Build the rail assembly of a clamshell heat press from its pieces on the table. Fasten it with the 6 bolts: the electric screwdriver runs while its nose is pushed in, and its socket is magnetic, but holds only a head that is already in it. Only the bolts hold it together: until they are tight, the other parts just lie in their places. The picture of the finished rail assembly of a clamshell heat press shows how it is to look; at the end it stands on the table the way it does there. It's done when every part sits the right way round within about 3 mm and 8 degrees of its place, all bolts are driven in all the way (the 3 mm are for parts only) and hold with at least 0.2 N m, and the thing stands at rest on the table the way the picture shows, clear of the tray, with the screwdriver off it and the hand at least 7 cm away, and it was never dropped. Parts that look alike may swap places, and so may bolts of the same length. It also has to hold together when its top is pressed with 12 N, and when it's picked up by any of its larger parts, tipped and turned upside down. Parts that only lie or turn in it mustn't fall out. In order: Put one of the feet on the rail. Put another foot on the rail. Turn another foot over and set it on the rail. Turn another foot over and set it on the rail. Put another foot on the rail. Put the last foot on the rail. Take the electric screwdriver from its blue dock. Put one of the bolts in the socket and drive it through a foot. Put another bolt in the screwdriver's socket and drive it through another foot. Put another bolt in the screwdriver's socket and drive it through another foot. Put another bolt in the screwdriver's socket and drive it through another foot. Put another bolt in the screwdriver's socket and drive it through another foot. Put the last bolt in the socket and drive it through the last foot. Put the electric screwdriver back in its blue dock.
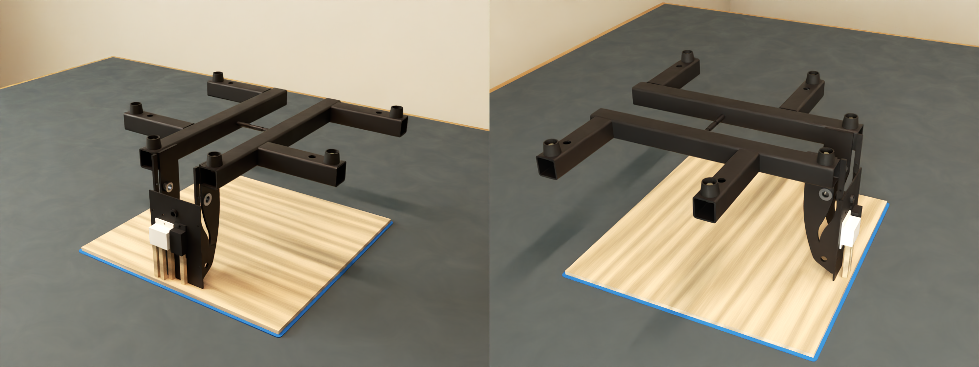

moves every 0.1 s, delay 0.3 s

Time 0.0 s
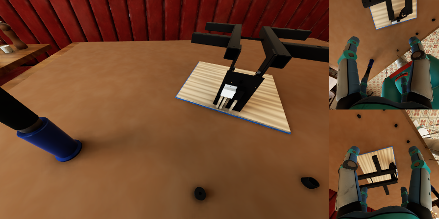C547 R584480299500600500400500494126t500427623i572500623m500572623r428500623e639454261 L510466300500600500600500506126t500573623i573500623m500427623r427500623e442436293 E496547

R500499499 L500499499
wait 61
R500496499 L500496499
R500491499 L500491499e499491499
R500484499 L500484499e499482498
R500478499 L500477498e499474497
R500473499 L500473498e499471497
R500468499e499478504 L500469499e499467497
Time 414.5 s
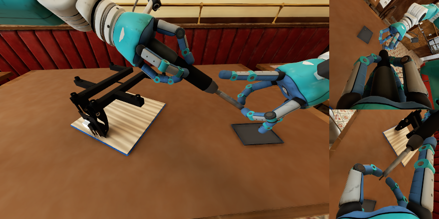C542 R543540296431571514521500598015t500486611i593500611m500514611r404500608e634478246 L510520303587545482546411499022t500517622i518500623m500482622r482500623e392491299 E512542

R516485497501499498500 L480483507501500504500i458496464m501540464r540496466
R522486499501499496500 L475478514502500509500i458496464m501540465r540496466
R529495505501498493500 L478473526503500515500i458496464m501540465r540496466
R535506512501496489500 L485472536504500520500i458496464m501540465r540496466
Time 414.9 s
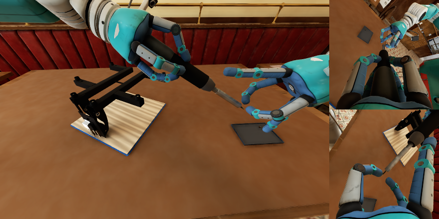C542 R546537295431571514521500598015t500486611i593500611m500514611r404500608e636475242 L506518304587546482546411499022t500517622i518500623m500482622r482500623e388488297 E512542

R539517517500495486500e497495506 L493472543505500524500i458496464m501540465r540496466
R540524520500494484500 L498475545505500526500i458496464m501540464r540496466
R539526521501493482500 L503475546506500528500i458496464m501540464r540496466
R539527521501493481500 L505475546506500529500i458496464m501540464r540496466
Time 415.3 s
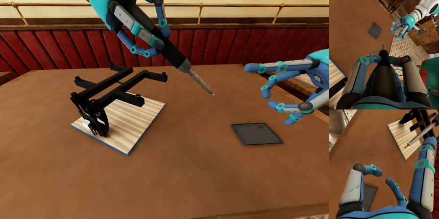C542 R560538299440579513516496599015t500486611i593500611m500514611r404500608e637472241 L497508317573567485567426494022t500517622i518500623m500482622r482500623e392471303 E512542

R539528521500493481500 L507478548507500528500i458496464m501540464r540496466
R537529520499492481500 L507484547506500527500i458496464m501540464r540496466
R535529519499492482500 L506491542505500523500i458496464m501540464r540496466
R534528519499493483500 L506499535505500518500i458496464m501540464r540496466
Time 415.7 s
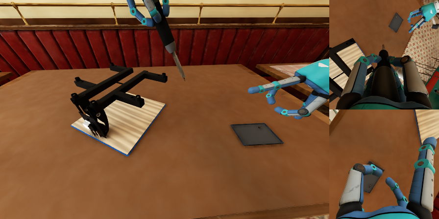C542 R578551308462592508504493600015t500486611i593500611m500514611r404500608e633475248 L498500337539592492591460490022t500517622i517500623m500482622r482500623e415456311 E512542

R533529517499494484500 L505508525504500513500i458496464m501540464r540495466
R530529515498494486500 L503513517503500509500i458496464m501540464r540495466
R523527512498495490500 L501513509502500505500i458496464m501541463r540495466
R515523509499497494500 L500509503i458496464m501541463r540495466
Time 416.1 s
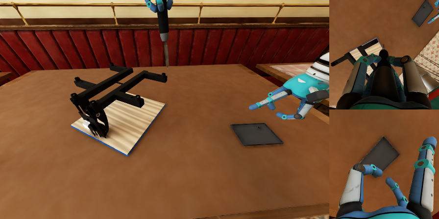C543 R592564318487599503491496599015t500486611i593500611m500514611r404500608e623479258 L497497356509600498599491488022t500517622i517500623m500482622r483500623e436450312 E512542

R508517504500499496500 L500504499i458496464m501540464r540495467
R503510501 Li458496464m501540464r540495467
R501504500 Li458496464m501540464r540495467
Li458496464m501541463r540495466
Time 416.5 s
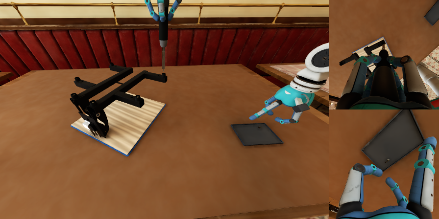C543 R601576323499600499484501599015t500486611i593500611m500514611r404500608e617486263 L497503359503600500599497488022t500517622i517500623m500482622r483500623e441453312 E512542

Li458496464m501541463r540495466
Li458496464m501540464r540495467
Li458496464m501540464r540495467
Li458496464m501540464r540495467
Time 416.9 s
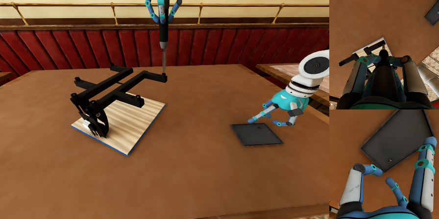C542 R604579322500600500485500599015t500486611i593500611m500514611r404500608e618488262 L500504358503600500599497488022t500517622i517500623m500482622r483500623e443454312 E512542

Li458496464m501541463r540495466
Li458496464m501541463r540495466
Li458496464m501540464r540495467
Li458496464m501540464r540495467
Li458496464m501540464r540495467
Li458496464m501541463r540495466
Li458496464m501541463r540495466
Li458496464m501540464r540495467
Li458496464m501540464r540495467
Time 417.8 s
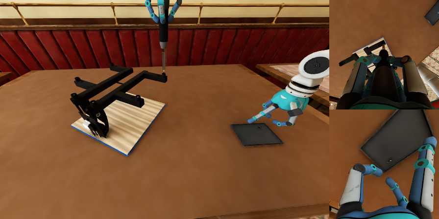C542 R604579322500600500485500599015t500486611i593500611m500514611r404500608e618488261 L500504358503600500599497488022t500517622i517500623m500482622r483500623e443454312 E512542

Li458496464m501540464r540495467
Li458496464m501541463r540495466
Li458496464m501541463r540495467
L500499500i458496464m501540464r540495467
L500501501i458496464m501540464r540495467
L500502501i458496464m501540464r540495467
L499501500i458496464m501541463r540495467
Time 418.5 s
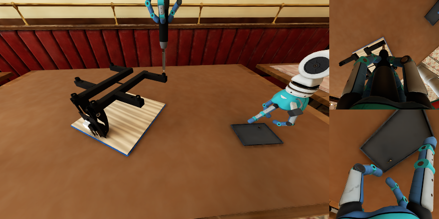C542 R604579322500600500485500599015t500486611i593500611m500514611r404500608e618488261 L500504359503600500599497488022t500517622i517500623m500482622r483500623e443454312 E512542

L499500499i458496464m501541463r540495467
L499500498i458496464m501541464r540495467
Li458496464m501540464r540495467
Li458496464m501540464r540495467
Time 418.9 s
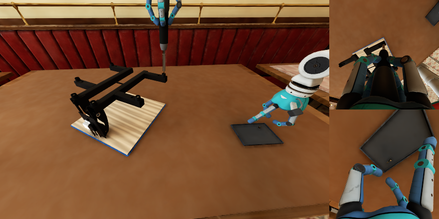C542 R604579322500600500485500599015t500486611i593500611m500514611r404500608e618488261 L500506359503600500599497488022t500517622i517500623m500482622r483500623e444455312 E512542

Li458496464m501541464r540495467
Li458496464m501541463r540495467
L500498499i458496464m501541463r540495467
Li458496464m501540464r540495467
L500499499i458496464m502540464r540495467
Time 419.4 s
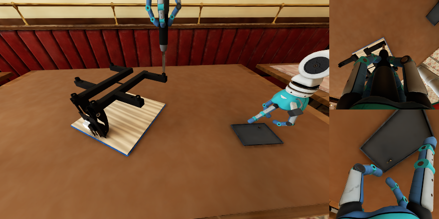C542 R604579322500600500485500599015t500486611i593500611m500514611r404500608e618488261 L500506359503600500599497488022t500517622i517500623m500482622r483500623e443455312 E512542

L500499499i458496464m501541464r540495467
L499500498i458496464m501541463r540495467
Li458496464m501541464r540495467
L499499499i458496464m502540464r540495467
L499499499i458496464m502540464r540495467
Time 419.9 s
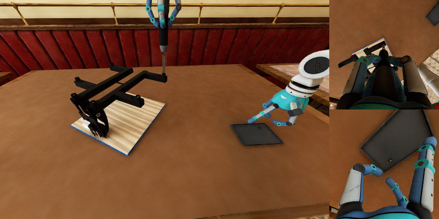C542 R604579322500600500485500599015t500486611i593500611m500514611r404500608e618488261 L500507359503600500599497488022t500517622i517500623m500482622r483500623e443455312 E512542

L499500499i458496464m502541463r540495467
Li458496464m502541463r540495467
L499499499i458496464m502541464r540495467
Li458496464m502540464r540495467
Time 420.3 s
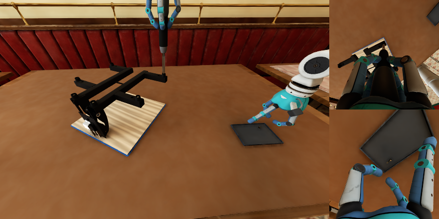C542 R604579322500600500485500599015t500486611i593500611m500514611r404500608e618488261 L500508359503600500599497488022t500517622i517500623m500482622r483500623e443456312 E512542

Li458496464m502540464r540495467
L499499498i458496464m502541463r540495467
Li458496464m502541463r540495467
L500497499i458496464m502540464r540495467
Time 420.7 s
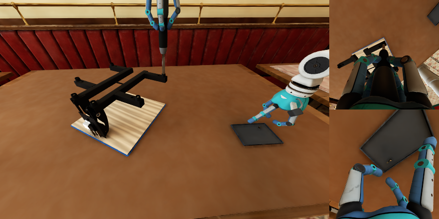C542 R604579322500600500485500599015t500486611i593500611m500514611r404500608e618488261 L500509359503600500599497488022t500517622i517500623m500482622r483500623e443456312 E512542

Li458496464m502540464r540495467
Li458496464m502541463r540495467
Li458496464m502541463r540495467
Li458496464m502541464r540495467
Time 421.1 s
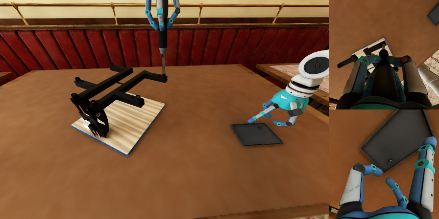C542 R604579322500600500485500599015t500486611i593500611m500514611r404500608e618488262 L500509359503600500599497488022t500517622i517500623m500482622r483500623e443456312 E512542

Li458496464m502540464r540495467
Li458496464m502540464r540495467
Li458496464m502541463r540495467
Li458496464m502541463r540495467
Li458496464m502541463r540495467
L499498498i458496464m502540464r540495467
L497498497i458496464m502540464r540495467
L496499497i458496464m502540464r540495467
L497499497i458496464m502541463r540495467
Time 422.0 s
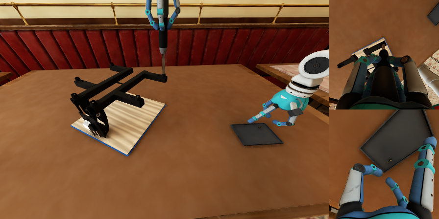C542 R604579322500600500485500599015t500486611i593500611m500514611r404500608e618488261 L500509359503600500599497488022t500517622i517500623m500482622r483500623e443456312 E512542

Li459496465m502541463r540495467
L500499499i459496465m502541463r540495467
L501499501i459496465m502540464r540495467
L503499501i458496464m502540464r540495467
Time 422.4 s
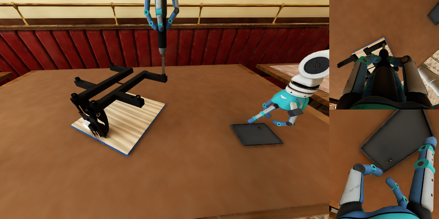C542 R604579322500600500485500599015t500486611i593500611m500514611r404500608e618488262 L499509358503600500599497488022t500517622i517500623m500482622r483500623e441456312 E512542

L503499500i458496464m502540463r540495467
Li458496464m502541463r540495467
Li459496465m502540464r540495467
Li459496465m502540465r540495467
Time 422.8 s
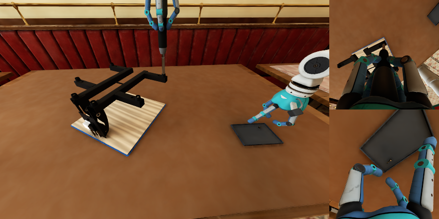C542 R604579322500600500485500599015t500486611i593500611m500514611r404500608e618488262 L500509359503600500599497488022t500517622i517500623m500482622r483500623e443456312 E512542

Li458496465m502540465r540495467
Li458496464m502540464r540495467
Li458496464m502540464r540495467
Li459496464m502540464r540495467
L500500500i459496465m502540464r540495467
L500501500i459496464m502540464r540495467
L500502499i458496464m502540464r540495467
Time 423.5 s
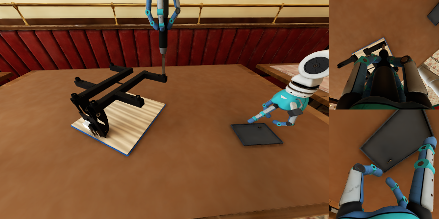C542 R604579322500600500485500599015t500486611i593500611m500514611r404500608e618488262 L500509359503600500599497488022t500517622i517500623m500482622r483500623e443456312 E512542

Li458496464m502540465r540495467
L500502499i459496465m502540465r540495467
L500503499i459496465m502540465r540495467
Li459496465m502540465r540495467
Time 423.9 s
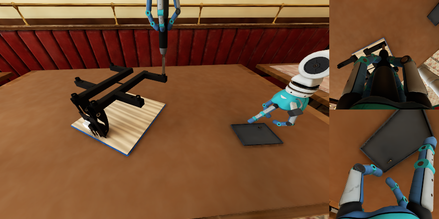C542 R604579322500600500485500599015t500486611i593500611m500514611r404500608e618488262 L500509359503600500599497488022t500517622i517500623m500482622r483500623e443456312 E512542

L499503499i458496464m502540465r540495467
Li458496464m502540465r540495467
L499503499i459496465m502540465r540495467
Li459496465m502540465r540495467
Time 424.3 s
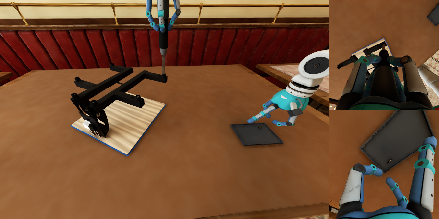C542 R604579322500600500485500599015t500486611i593500611m500514611r404500608e618488262 L500509359503600500599497488022t500517622i517500623m500482622r483500623e443457312 E512542

L499503499i459496465m502540465r540495467
Li458496464m502540465r540495467
L500503499i458496464m502540464r540495467
L500503499i459496465m502540465r540495467
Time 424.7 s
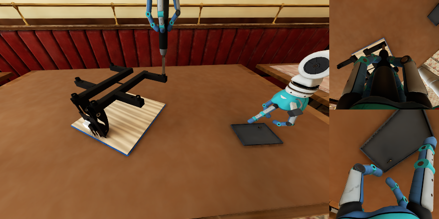C542 R604579322500600500485500599015t500486611i593500611m500514611r404500608e618488262 L500510359503600500599497488022t500517622i517500623m500482622r483500623e443457312 E512542

Li459496465m502540465r540495467
Li459496465m502540465r540495467
Li458496464m502540465r540495467
Li458496464m502540465r540495467
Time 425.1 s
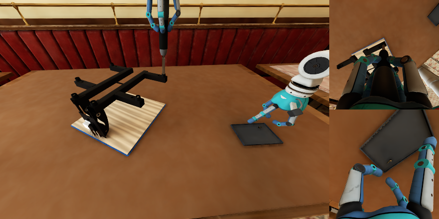C542 R604579322500600500485500599015t500486611i593500611m500514611r404500608e618488262 L500510359503600500599497488022t500517622i517500623m500482622r483500623e443457312 E512542

Li460496467m502539466r539495468
L499503499t500478487i465495476m502534475r533494477
Lt500484492i473495484m503527483r526494485
L499503499t500488494i478494488m503523487r521493489
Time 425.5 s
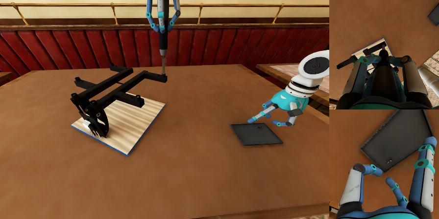C542 R604579322500600500485500599015t500486611i593500611m500514611r404500608e618488262 L500510359503600500599497488022t500517622i517500623m500482622r483500623e443457312 E512542

Lt500490496i481494491m503519490r517494492
Lt500492497i484495493m503516492r514495494
L499503499t500492497i486496494m503514493r512496495
Lt500493497i487496495m503513494r511496496
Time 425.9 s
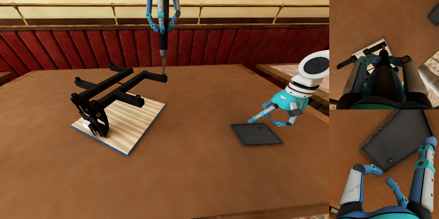C542 R604579322500600500485500599015t500486611i593500611m500514611r404500608e618488262 L500510359503600500599497488023t500518623i518500623m500482622r482500623e443457312 E512542

Li488497495m503512495r510496496
Lt500494497i488497495m502511495r510497496
L500503499i489497496m502511496r509497497
Lt500494498i489497496m502510496r509497497
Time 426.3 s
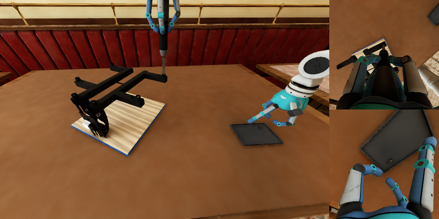C542 R604579322500600500485500599015t500486611i593500611m500514611r404500608e618488262 L500510359503600500599497488024t500518623i518500624m500481622r482500623e443457312 E512542

Lt501490496i482497492m502517492r514497494
L499503499t501480489i470497481m502529482r529497483
Lt501470479i459498465m502539467r540498467
L499503499t501470478i458498463m502540465r541498465
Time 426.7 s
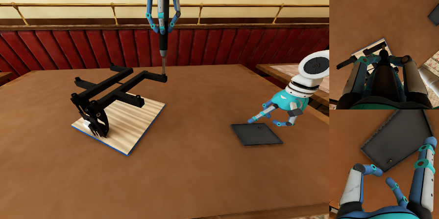C542 R604579322500600500485500599015t500486611i593500611m500514611r404500608e618488262 L500510359503600500599497488024t500518623i518500624m500481622r481500624e443457312 E512542

Lt501470478i458498463m502540465r541498465
L499503499i458498464m502540466r541498466
Lt501471479i458498464m502540466r541498466
L500503499t501471479i458498464m502540466r541498466
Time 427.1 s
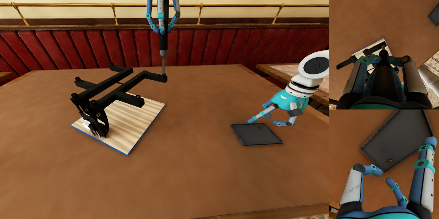C542 R604579322500600500485500599015t500486611i593500611m500514611r404500608e618488262 L500511359503600500599497488022t500517622i517500623m500482622r483500623e443457312 E512542

L500503499t501471479i458498464m502540466r541498466
Lt501471479i458498464m502540466r541498466
L499503499t501471479i458498464m502540466r541498466
L499504499i459498465m502540467r541498466
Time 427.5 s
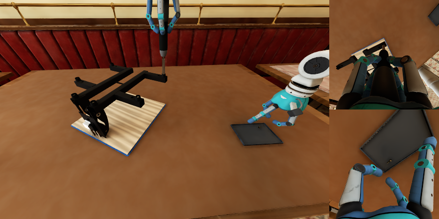C542 R604579322500600500485500599015t500486611i593500611m500514611r404500608e618488262 L500511359503600500599497488022t500517622i517500623m500482622r483500623e443457312 E512542

Lt501471479i459498464m502540466r541498466
Lt501471479i458498464m502540466r541498466
Lt501471479i458498464m502540466r541498466
Lt501471479i459498464m502540466r541498466
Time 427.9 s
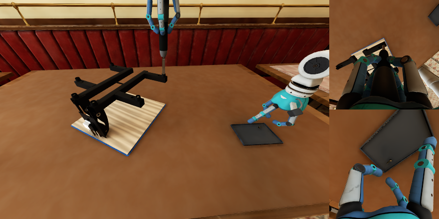C542 R604579322500600500485500599015t500486611i593500611m500514611r404500608e618488262 L500511359503600500599497488022t500517622i517500623m500482622r483500623e443458312 E512542

Lt501471479i459498464m502540466r541498466
Lt501471479i459498464m502540466r541498466
Lt501471479i458498464m502540466r541498466
Lt501471479i458498464m502540466r541498466
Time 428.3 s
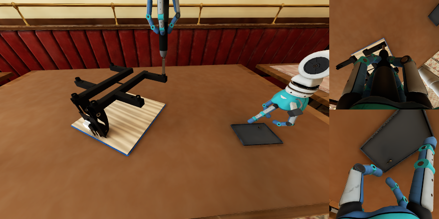C542 R604579322500600500485500599015t500486611i593500611m500514611r404500608e618488262 L500511359503600500599497488022t500517622i517500623m500482622r483500623e443458312 E512542

Lt501471479i459498464m502540466r541498466
Lt501471479i459498464m502540466r541498466
Lt501471479i459498464m502540466r541498466
Lt501471479i458498464m502540466r541498466
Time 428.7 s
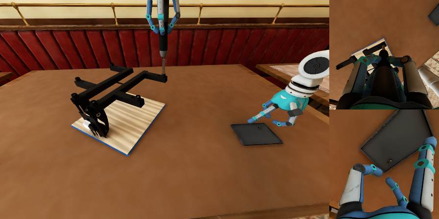C542 R604579322500600500485500599015t500486611i593500611m500514611r404500608e618488262 L500511359503600500599497488022t500517622i517500623m500482622r483500623e443458312 E512542

Lt501471479i458498464m502540466r541498466
Lt501471479i459498464m502540466r541498466
Lt501471479i459498464m502540466r541498466
Lt501471479i459498464m502540466r541498466
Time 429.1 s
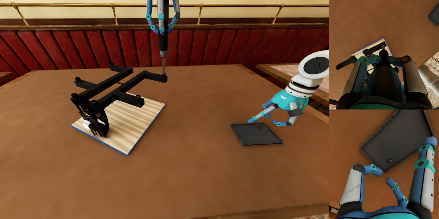C542 R604579322500600500485500599015t500486611i593500611m500514611r404500608e618488262 L500511359503600500599497488022t500517622i517500623m500482622r483500623e443458312 E512542

Lt501471479i458498464m502540466r541498466
Lt501471479i458498464m502540466r541498466
Lt501471479i459498464m502540466r541498466
Lt501471479i459498464m502540466r541498466
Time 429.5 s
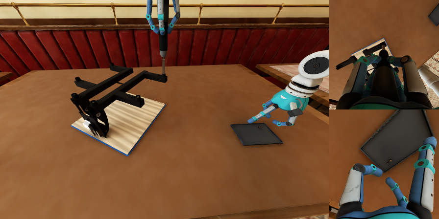C542 R604579322500600500485500599015t500486611i593500611m500514611r404500608e618488262 L500511359503600500599497488022t500517622i517500623m500482622r483500623e443458312 E512542

Lt501471479i459498464m502540466r541498466
Lt501471479i458498464m502540467r541498466
Lt501471479i458498464m502540467r541498466
Lt501471479i459498464m502540466r541498466
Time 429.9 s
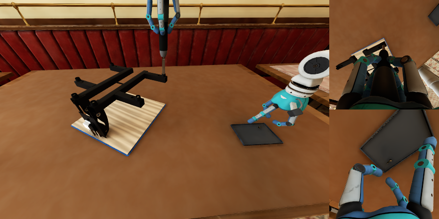C542 R604579322500600500485500599015t500486611i593500611m500514611r404500608e618488262 L500511359503600500599497488022t500517622i517500623m500482622r483500623e443458312 E512542

Lt501471479i459498464m502540466r541498466
Lt501471479i459498464m502540466r541498466
Lt501471479i458498464m502540467r541498466
Lt501471479i458498464m502540467r541498466
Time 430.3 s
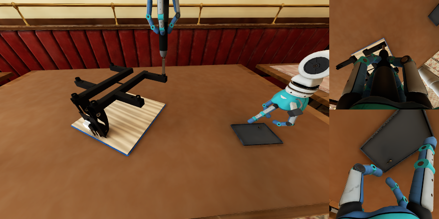C542 R604579322500600500485500599015t500486611i593500611m500514611r404500608e618488262 L500511359503600500599497488022t500517622i517500623m500482622r483500623e443458312 E512542

Lt501471479i458498464m502540466r541498466
Lt501471479i459498464m502540466r541498466
Lt501471479i459498464m502540466r541498466
Lt501471479i458498464m502540467r541498466
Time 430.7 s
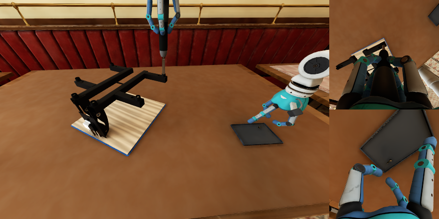C542 R604579322500600500485500599015t500486611i593500611m500514611r404500608e618488262 L500511359503600500599497488022t500517622i517500623m500482622r483500623e443458312 E512542

Lt501471479i458498464m502540467r541498466
Lt501471479i458498464m502540467r541498466
Lt501471479i459498464m502540467r541498466
Lt501471479i459498464m502540467r541498466
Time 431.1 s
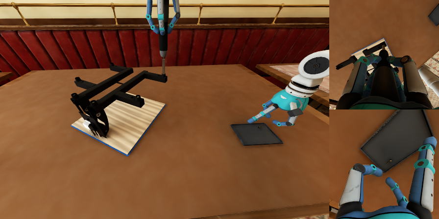C542 R604579322500600500485500599015t500486611i593500611m500514611r404500608e618488262 L500511359503600500599497488022t500517622i517500623m500482622r483500623e443458312 E512542

Lt501471479i458498464m502540467r541498466
Lt501471479i458498464m502540467r541498466
Lt501471479i458498464m502540467r541498466
Lt501471479i459498464m502540467r541498466
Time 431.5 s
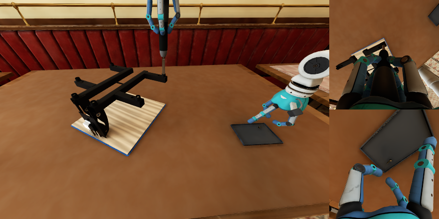C542 R604579322500600500485500599015t500486611i593500611m500514611r404500608e618488262 L500511359503600500599497488022t500517622i517500623m500482622r483500623e443458312 E512542

Lt501471479i459498464m502540467r541498466
Lt501471479i458498464m502540467r541498466
Lt501471479i458498464m502540467r541498466
Lt501471479i458498464m502540467r541498466
